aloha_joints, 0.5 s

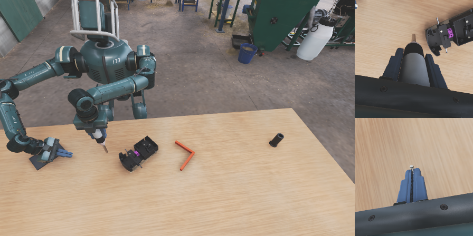R joints 90 49 -105 79 -48 66 -66, 511 -203 53, -10 60 -79, 98 -9 -19, 2. L joints 106 1 -86 50 -80 103 -130, 548 -1 247, 0 0 -100, 2 100 0, 37. Torso joints 284. Base. Camera 1007 230 863, -64 15 -75, 16 99 6
[1.844, 0.014, -1.504, 0.875, -1.404, 1.796, -2.268, 0.33, 1.571, 0.860, -1.838, 1.373, -0.840, 1.154, -1.144, 0.01, 0.284, 0.000, 0.000, 0.000]

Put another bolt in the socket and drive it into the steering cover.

[1.846, 0.014, -1.503, 0.874, -1.403, 1.799, -2.268, 0.00, 1.378, 0.716, -1.637, 1.220, -0.613, 1.144, -1.403, 0.00, 0.284, 0.000, 0.000, 0.000]
